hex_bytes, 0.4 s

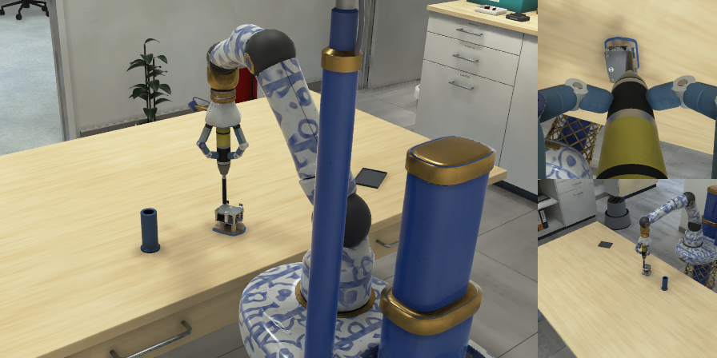R -92 689 1558, 1 100 1, 87 -1 49, 29, tips 0 -21 132, 22 12 132, -18 10 132. Base. Camera 884, 1 43 90, 100 -3 0

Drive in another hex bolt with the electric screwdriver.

800800800800800800E6B800800800800800800800800800800800800
